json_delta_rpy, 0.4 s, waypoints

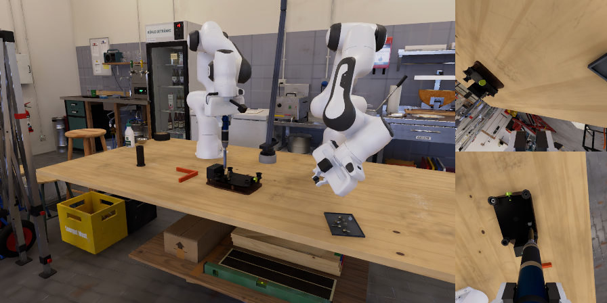R 473 -21 1045, 0 0 -100, 97 -26 0, 30. L 515 372 878, 5 -68 -73, 66 57 -48, 10. Camera 1516 540 1229, -86 -45 -25, -47 88 0

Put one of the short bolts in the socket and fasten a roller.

{"right": {"position": {"x": 0.1, "y": -0.1, "z": 1.0}, "rotation": {"roll": -0.1, "pitch": 0.0, "yaw": 0.1}, "grip": 0.00}, "left": {"position": {"x": 12.8, "y": 23.6, "z": -10.9}, "rotation": {"roll": 14.1, "pitch": -15.1, "yaw": -25.7}}}
